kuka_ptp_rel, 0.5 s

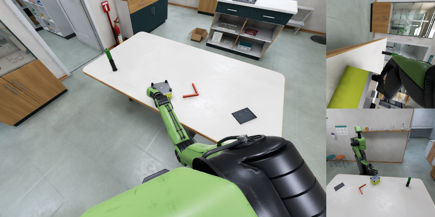R joints 17 0 79 -29 -71, 670 -197 875, 65 -57 -50, 66 75 0, 0, tips 18 40 106, 19 53 107, 7 44 69, -10 41 61. Torso joints 762. Base. Head -22 56. Camera 116 -27 1505, 52 -21 -83, -38 -93 0

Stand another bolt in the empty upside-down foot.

PTP_REL {A1 -2.75, A2 -0.58, A3 -2.48, A4 13.29, A5 -8.06}
